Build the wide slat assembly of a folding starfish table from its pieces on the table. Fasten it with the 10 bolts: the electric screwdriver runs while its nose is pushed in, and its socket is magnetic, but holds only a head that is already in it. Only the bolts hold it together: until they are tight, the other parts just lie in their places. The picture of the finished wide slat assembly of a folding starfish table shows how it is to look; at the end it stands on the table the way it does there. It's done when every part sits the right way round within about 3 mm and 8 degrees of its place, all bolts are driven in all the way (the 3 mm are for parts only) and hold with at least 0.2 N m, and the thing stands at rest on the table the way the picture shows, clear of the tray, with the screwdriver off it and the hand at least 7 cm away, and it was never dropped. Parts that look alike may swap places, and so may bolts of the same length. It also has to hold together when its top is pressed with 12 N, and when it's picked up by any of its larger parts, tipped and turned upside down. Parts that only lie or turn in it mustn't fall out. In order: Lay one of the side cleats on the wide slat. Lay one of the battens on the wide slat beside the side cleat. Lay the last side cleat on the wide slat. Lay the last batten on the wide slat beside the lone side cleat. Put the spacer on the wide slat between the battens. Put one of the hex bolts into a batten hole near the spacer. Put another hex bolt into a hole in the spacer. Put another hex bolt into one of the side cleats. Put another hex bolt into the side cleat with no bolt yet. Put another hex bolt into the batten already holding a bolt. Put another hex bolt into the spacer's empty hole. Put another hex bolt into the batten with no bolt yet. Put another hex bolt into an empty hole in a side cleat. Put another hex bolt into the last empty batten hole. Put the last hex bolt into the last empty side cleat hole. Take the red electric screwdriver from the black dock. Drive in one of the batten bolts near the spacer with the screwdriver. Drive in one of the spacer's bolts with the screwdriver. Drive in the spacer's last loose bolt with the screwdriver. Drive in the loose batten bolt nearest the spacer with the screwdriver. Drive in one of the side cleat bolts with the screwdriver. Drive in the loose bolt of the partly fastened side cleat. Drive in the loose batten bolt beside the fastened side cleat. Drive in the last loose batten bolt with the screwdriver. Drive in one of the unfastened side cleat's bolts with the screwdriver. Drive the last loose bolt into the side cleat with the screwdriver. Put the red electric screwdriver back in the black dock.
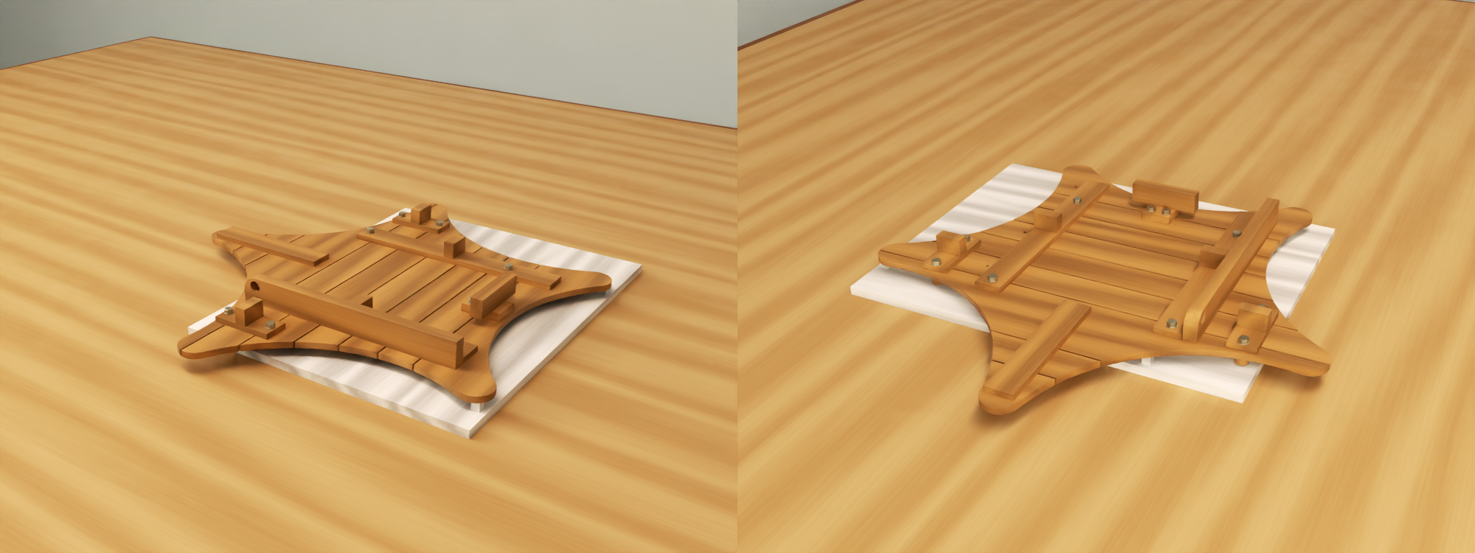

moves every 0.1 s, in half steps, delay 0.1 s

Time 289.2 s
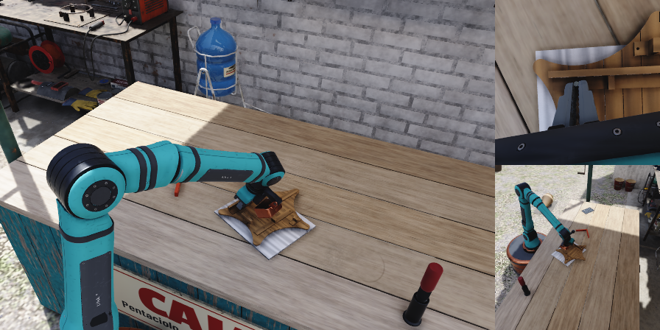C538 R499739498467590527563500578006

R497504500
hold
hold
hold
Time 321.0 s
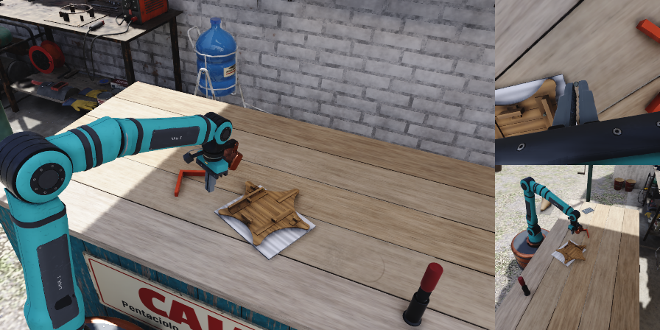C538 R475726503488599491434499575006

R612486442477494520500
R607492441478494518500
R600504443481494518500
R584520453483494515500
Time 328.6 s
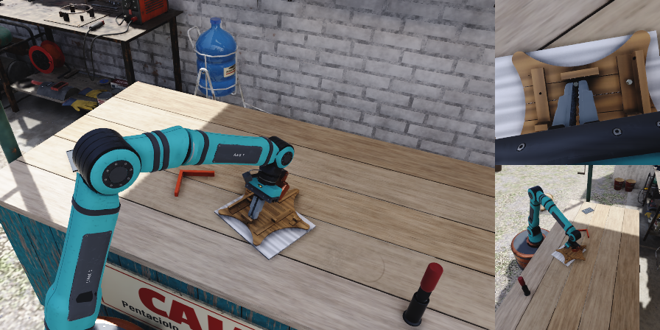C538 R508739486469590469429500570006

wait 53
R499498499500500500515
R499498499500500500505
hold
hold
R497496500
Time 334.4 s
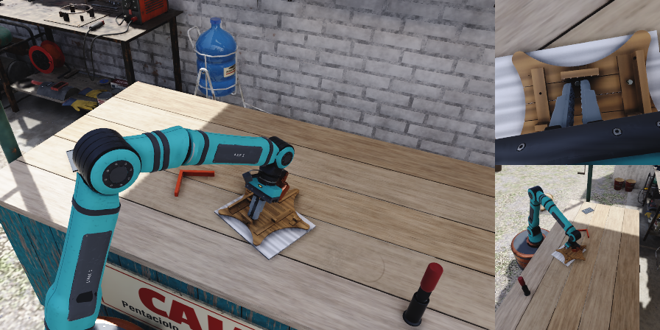C538 R508739486469590469429499570011

R497492500
R493484501501500499500
R489476506503498497500
R476468512504496496500
R456466523507494493500
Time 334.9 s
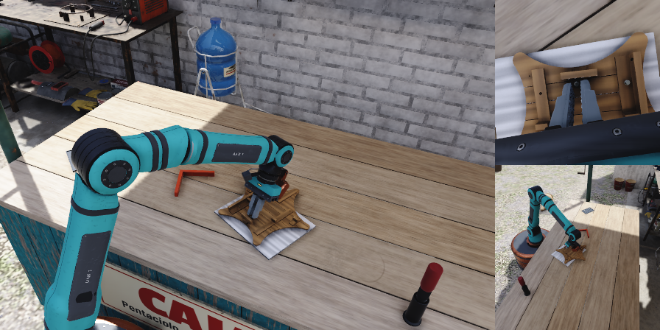C538 R508738486470590470429499570011

R436466534510494490509
R415472544514490489500
R402480550518488487500
R391490555519486485500
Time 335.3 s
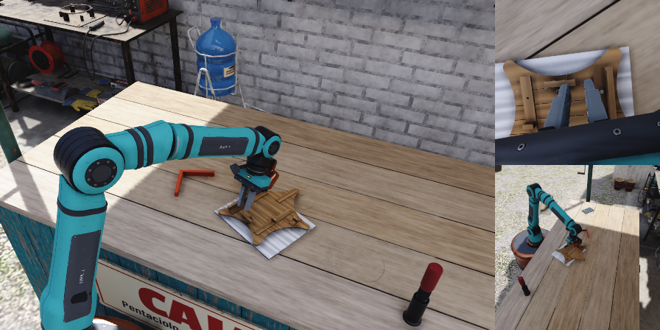C538 R499732491475593473426499567020

R386496558520486483500
R385498559523486484500
R383498559523486484500
R382494556524488485500
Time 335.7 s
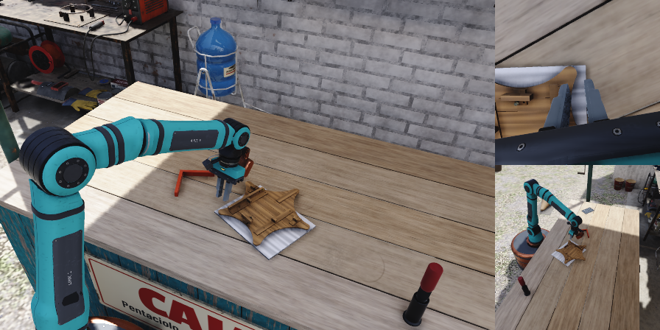C538 R480732501486597482420500560020

R381494557524486485500
R380494554524486486500
R380498554524486486500
R381500559525486487500
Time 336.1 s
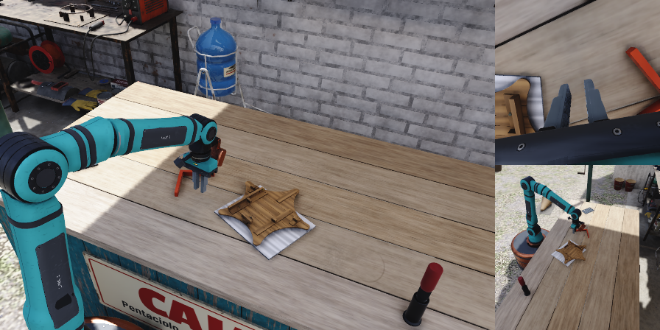C538 R461731511496600494416500554020

R380500564525486487500
R379502566525486488500
R378502565525486488500
R380502561526486489500
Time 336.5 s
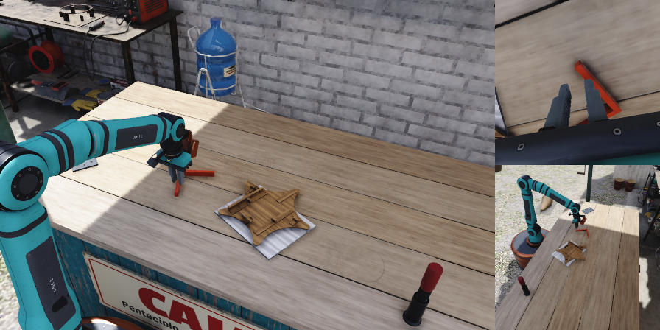C538 R441732521505600508411500546020

R381500562527486491500
R382500563527486492500
R382500564527484492500
R379500563527484491500
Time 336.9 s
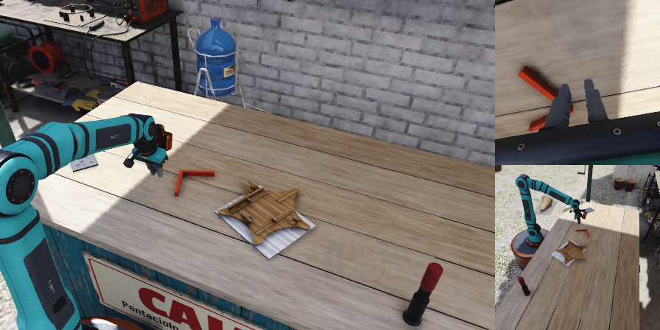C538 R423732530509597520408501540020

R379500559527484491500
R381496557527486492500
R383494558528486495500
R383496560528486495500
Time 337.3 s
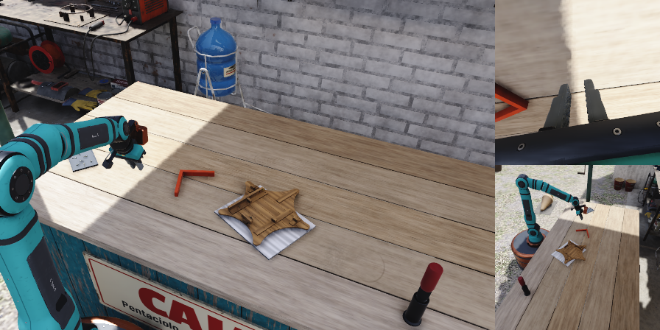C538 R401733542513592537405501531020

R380500560528484496500
R376504563527484494500
R376508562526484495500
R377510562526484496500
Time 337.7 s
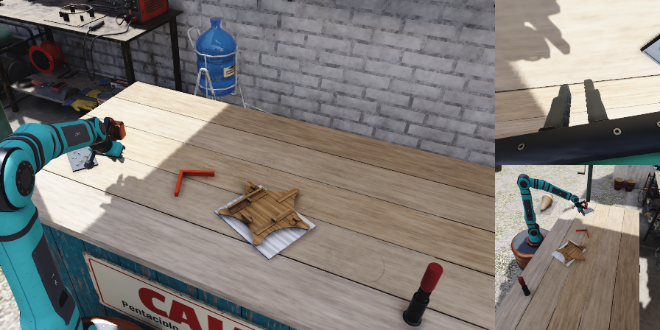C538 R381732552513584552403501523020

R378512561528486498500
R380514562528486499500
R379514562528484497500
R378510562528484498500
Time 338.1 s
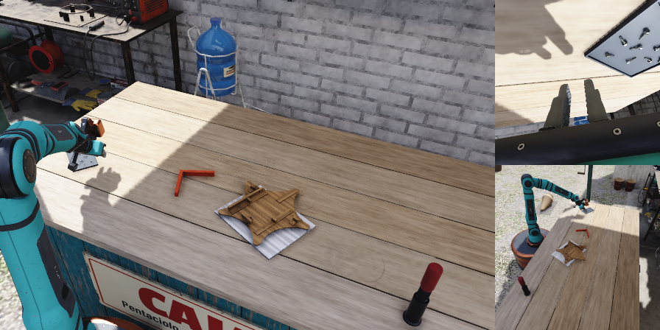C538 R360735563511575565401501515020

R379508559526484498500
R386512555524486499500
R400514547522488500500
R420516536518490501500
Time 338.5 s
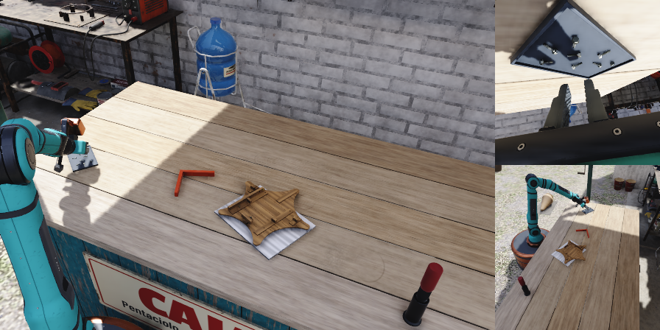C538 R340737573506565576400501507020

R443512521514492501500
R466506510
R482504503
hold
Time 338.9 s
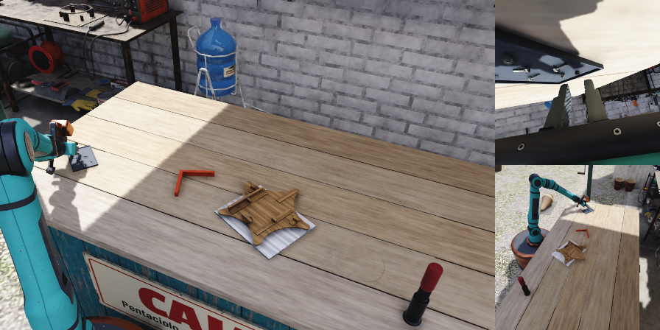C538 R330739578503558581400501503020

hold
hold
hold
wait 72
R502498498500500500490
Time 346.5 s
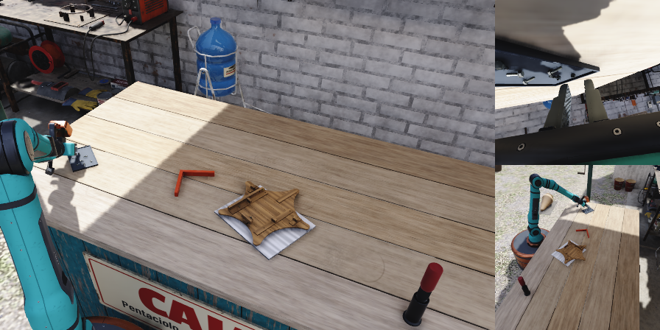C538 R328740579502557582400501502020

R502500500
R502502502
R504506506502498502500
R504510506
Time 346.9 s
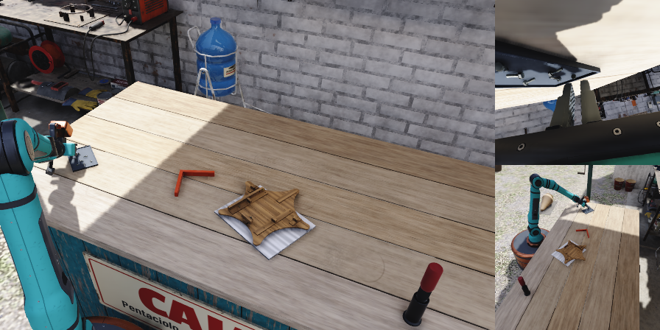C538 R328741579502557582400501502010

R504512504
R502512502
R502508500
R500504498500500500490
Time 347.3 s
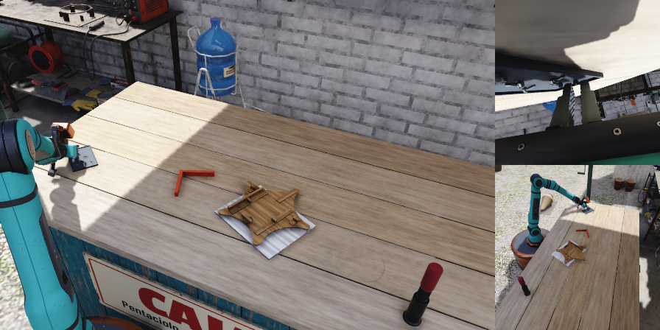C538 R329743580501557582400500501010

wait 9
R502498498
hold
hold
hold
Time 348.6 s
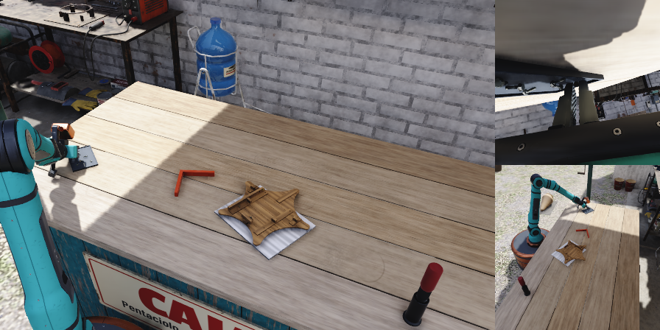C538 R329743580501557582400500501006

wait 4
R500494498
R502488498
R508478496498500500500
R518468494496502500500
R536464487492504500500
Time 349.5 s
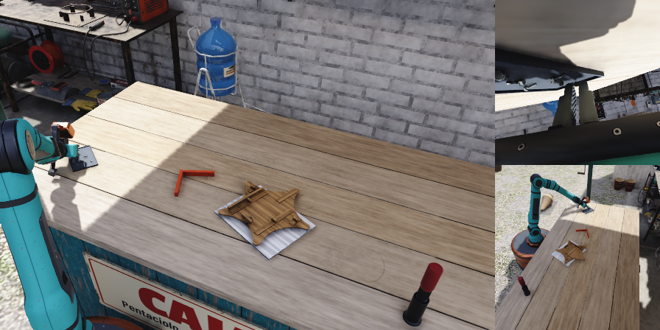C538 R329742580501557582400500501006

R556466479488504500500
R579474472484506500500
R599482469480508501500
R615490466476510501500
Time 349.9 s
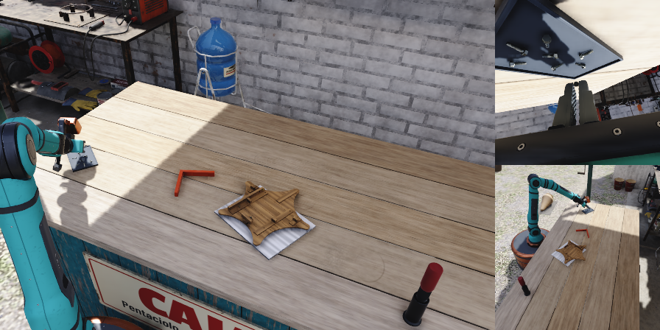C538 R339737577503563577400500504006

R626496466472510501500
R630496463472510502500
R632494465472508502500
R629492464472510501500
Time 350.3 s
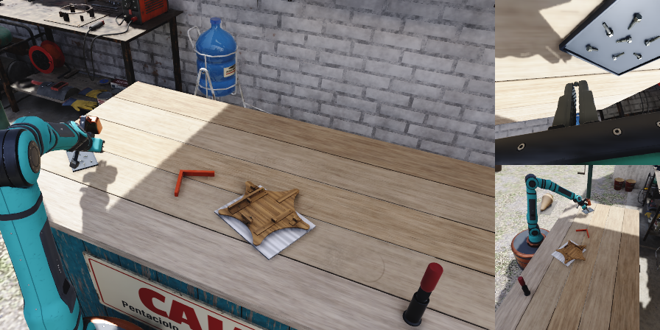C538 R360737571506574567400499509006

R627490464472510501500
R625490463472510503500
R626490463472510504500
R627492459470510504500
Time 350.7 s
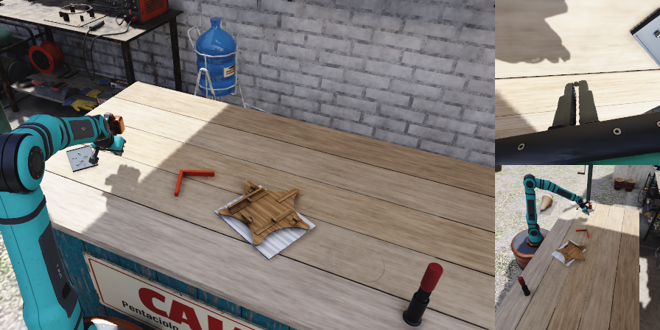C538 R379736566508583555401500514006

R629490455472510502500
R630492455472510503500
R633494459472510503500
R633494461471510506500
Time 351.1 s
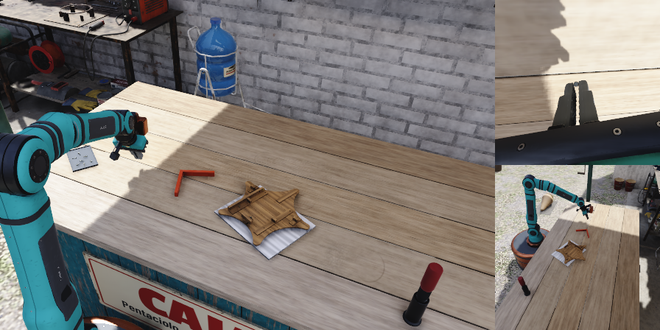C538 R400734559507591541402499519006

R631492464471510506500
R631492462472510504500
R630494460472512505500
R630494460472510505500
